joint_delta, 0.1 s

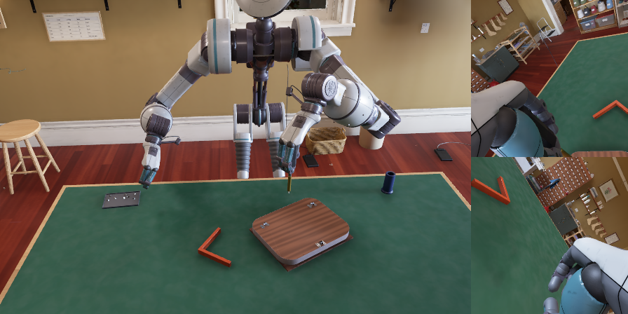R joints -3 39 21 132 17 -62 4, 515 -503 867, 23 -39 -89, 97 11 20, 2, tips 24 42 133, 27 75 135, 9 54 92. L joints 85 29 -44 104 56 -89 20, 760 34 1112, 0 -2 -100, -82 57 -1, 22, tips 24 -37 153, 34 -79 154, 8 -80 154. Torso joints 475. Base. Camera 1793 -144 1795, -85 0 -53, 2 100 -3

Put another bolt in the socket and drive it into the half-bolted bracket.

R486492562458572478527499t501499500i500500500m500500500 L470531520489499523468485t501474491i498513496m500513494 B500500500
